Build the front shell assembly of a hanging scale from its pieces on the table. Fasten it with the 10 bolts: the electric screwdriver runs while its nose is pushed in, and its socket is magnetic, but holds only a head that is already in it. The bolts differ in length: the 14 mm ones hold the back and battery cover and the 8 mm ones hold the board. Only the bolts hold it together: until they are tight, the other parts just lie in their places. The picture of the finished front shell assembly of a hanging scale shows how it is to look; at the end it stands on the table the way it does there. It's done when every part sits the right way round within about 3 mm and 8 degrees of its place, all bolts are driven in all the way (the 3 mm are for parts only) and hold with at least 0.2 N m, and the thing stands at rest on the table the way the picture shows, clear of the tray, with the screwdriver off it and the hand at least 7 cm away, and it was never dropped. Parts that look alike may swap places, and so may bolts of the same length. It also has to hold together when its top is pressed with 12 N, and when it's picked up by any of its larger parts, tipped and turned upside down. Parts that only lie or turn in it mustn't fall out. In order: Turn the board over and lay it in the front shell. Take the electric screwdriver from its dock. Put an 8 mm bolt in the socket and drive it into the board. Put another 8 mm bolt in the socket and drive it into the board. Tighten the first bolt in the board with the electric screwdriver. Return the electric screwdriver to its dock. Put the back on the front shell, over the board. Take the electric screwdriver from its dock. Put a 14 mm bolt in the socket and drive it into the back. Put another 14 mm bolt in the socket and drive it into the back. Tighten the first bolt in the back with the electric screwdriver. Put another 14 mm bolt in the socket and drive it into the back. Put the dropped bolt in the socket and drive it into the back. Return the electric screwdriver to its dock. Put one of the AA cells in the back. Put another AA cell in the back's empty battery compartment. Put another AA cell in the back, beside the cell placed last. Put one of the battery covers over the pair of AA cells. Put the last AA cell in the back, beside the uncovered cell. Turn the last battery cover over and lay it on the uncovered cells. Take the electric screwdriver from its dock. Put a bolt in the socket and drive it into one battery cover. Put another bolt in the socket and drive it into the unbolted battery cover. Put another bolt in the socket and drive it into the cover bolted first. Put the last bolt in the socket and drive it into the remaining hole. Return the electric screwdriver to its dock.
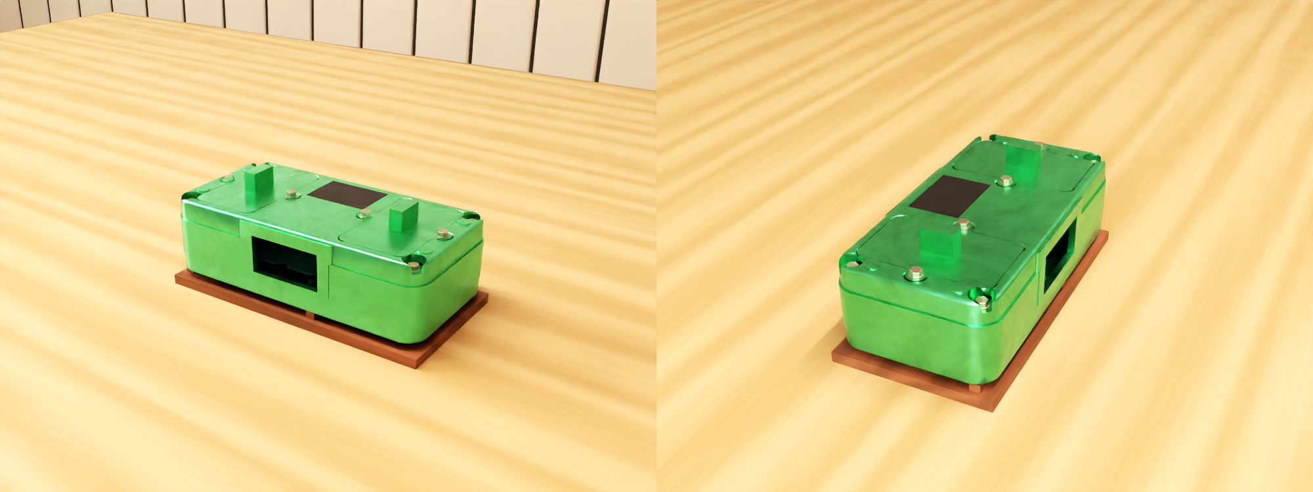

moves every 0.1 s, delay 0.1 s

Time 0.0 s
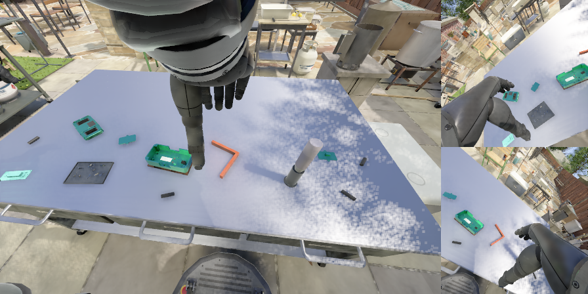C550 R493540293501600500511500599096t515488623i521606624m504606625r487607622l472604602e570484266 L384542322501600501488501401096t515512623i521394624m504394625r487393622l472396602e366528230 E506544

R501499500 L501499500
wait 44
R501496500e499504510 L501495500e498503503
R501489499e499507521 L501487499e495504507
R501480499e498505527 L502478499501500500500
R501475500e497500524 L501474500e494494511
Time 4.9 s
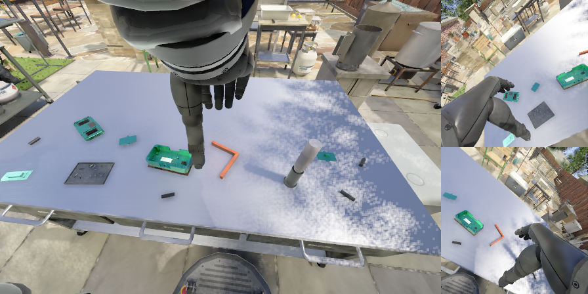C549 R493540294501600500511500599096t515488623i521606624m504606625r487607622l472604602e571487270 L384541323501600501488501401096t515512623i521394624m504394625r487393622l472396602e365531232 E506544

R502476500e496497520 L501475500
R502482501e495500517 L502483502499500500500e496497514
R501490502e495506516 L502490502e497502513
R501498502 L502498503
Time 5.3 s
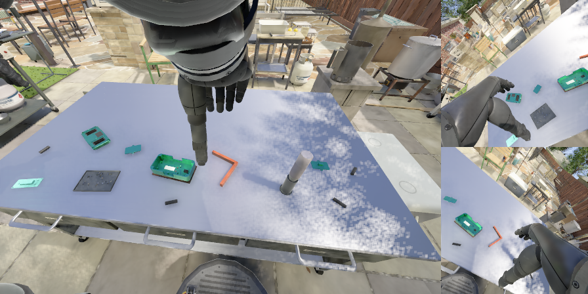C547 R494541298501600500511500599096t515488623i521606624m504606625r487607622l472604602e571498283 L384543328501600502488502401096t515512623i521394624m504394625r487393622l472396602e364538241 E506544

hold
hold
hold
hold
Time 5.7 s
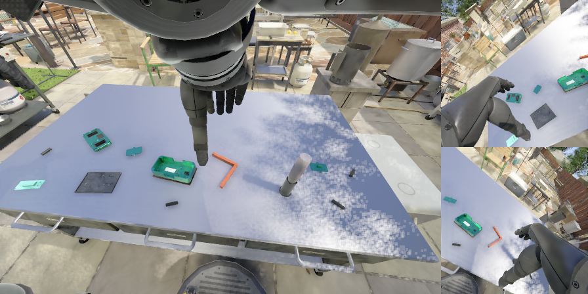C547 R494543299501600500511500599096t515488623i521606624m504606625r487607622l472604602e570501286 L385544329501600501488501401096t515512623i521394624m504394625r487393622l472396602e364541243 E506544

hold
R501499501
hold
hold
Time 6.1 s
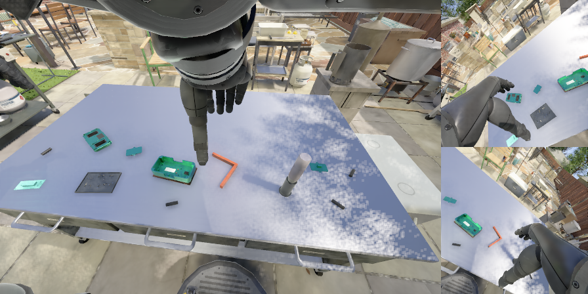C547 R494542299501600500511500599096t515488623i521606624m504606625r487607622l472604602e570501286 L385544329501600501488501401096t515512623i521394624m504394625r487393622l472396602e364541243 E506544

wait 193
E507500
E530499
E562497
E593495
E610494
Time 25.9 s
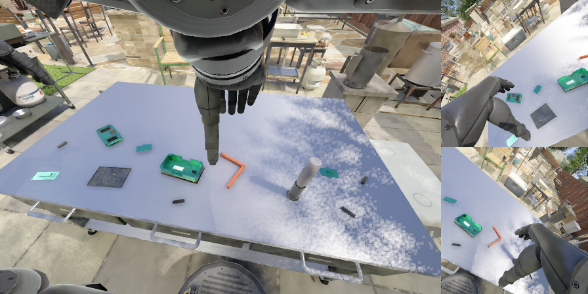C547 R501542300501600500521500598096t515488623i521606624m504606625r487607622l472604602e576501279 L395544340501600501478501402096t515512623i521394624m504394625r487393622l472396602e366541257 E512544

E608495
E585496
hold
hold
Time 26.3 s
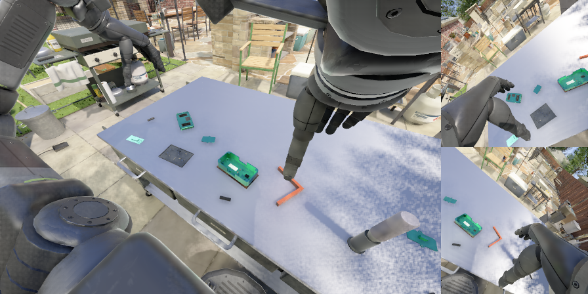C545 R528543293501600499557500582096t515488623i521606624m504606625r487607622l472604602e589501245 L445545371501600500443501418096t515512623i521394624m504394625r487393622l472396602e387541306 E535542

hold
hold
hold
hold
hold
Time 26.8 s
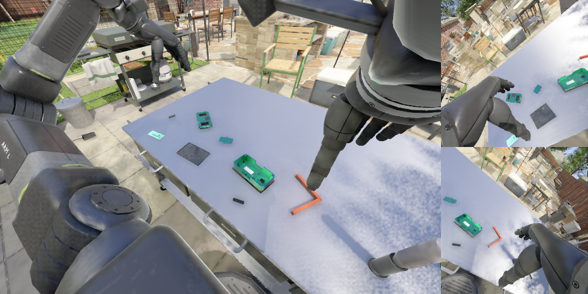C544 R536543289500600499567500574096t515488623i521606624m504606625r487607622l472604602e590502234 L463545376501600500433501426096t515512623i521394624m504394625r487393622l472396602e397542319 E542542

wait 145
B500501500
B500505500
B500512500
B499519500
B499526500
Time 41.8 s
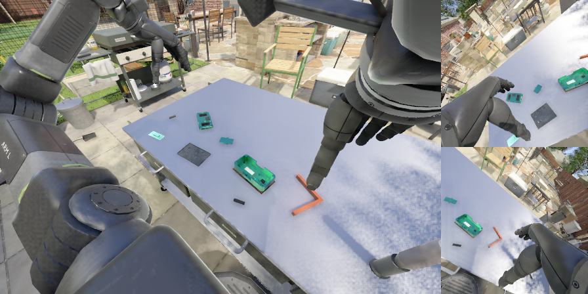C544 R535543289500600500567500574096t515488623i521606624m504606625r487607622l472604602e589502235 L463544377501600500433501426096t515512623i521394624m504394625r487393622l472396602e396542320 E542542

B499534500
B499541500
B498546500
B498549500
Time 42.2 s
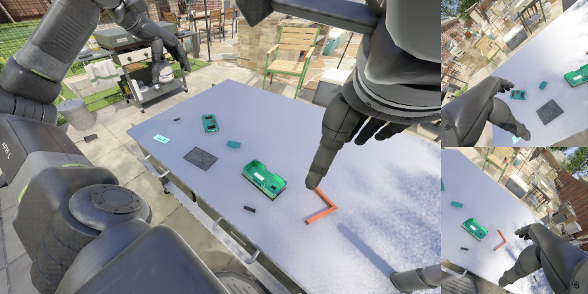C544 R535543289500600500567500574096t515488623i521606624m504606625r487607622l472604602e589502235 L463545377501600500433501426096t515512623i521394624m504394625r487393622l472396602e396542320 E542542

B498554500
B498557500
B498559500
B499559500
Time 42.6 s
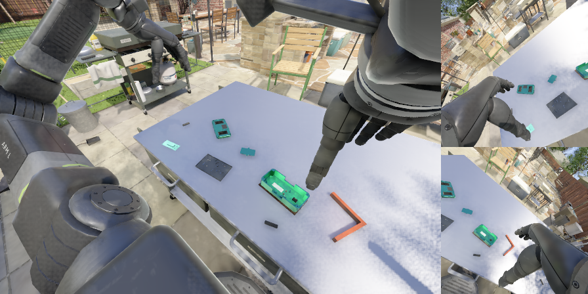C544 R535543289500600500567500574096t515488623i521606624m504606625r487607622l472604602e587502236 L463545377501600500433501426096t515512623i521394624m504394625r487393622l472396602e394542321 E542542

B499560500
B498559500
B498557500
B498553500
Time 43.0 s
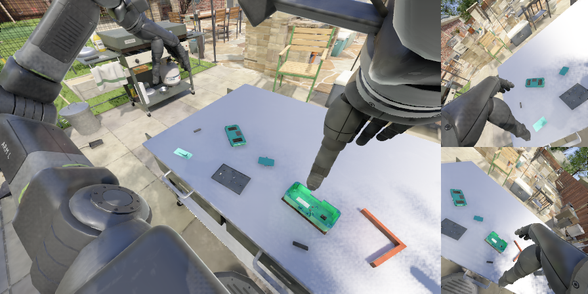C544 R535543289500600499567500574096t515488623i521606624m504606625r487607622l472604602e588502236 L463545376501600500433501426096t515512623i521394624m504394625r487393622l472396602e394541321 E542542

B498550500
B499545500
B499540500
B499534500
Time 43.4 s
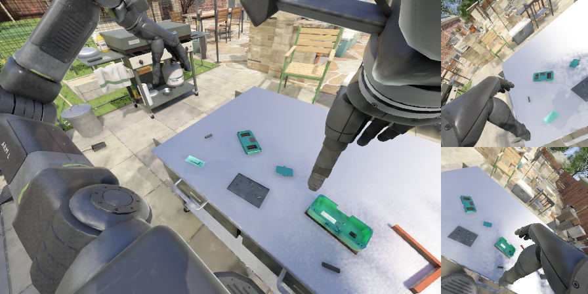C545 R536543289501600499567500574096t515488623i521606624m504606625r487607622l472604602e589502235 L464545376501600500433501426096t515512623i521394624m504394625r487393622l472396602e396541320 E542542

B499526500
B499519500
B500512500
hold
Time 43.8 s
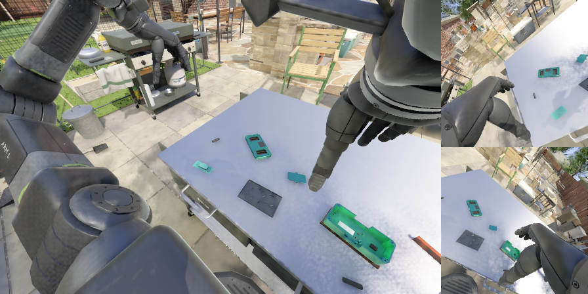C545 R536543289501600499567500574096t515488623i521606624m504606625r487607622l472604602e591502233 L464545376502600500433501426096t515512623i521394624m504394625r487393622l472396602e398541318 E542542

hold
hold
hold
hold
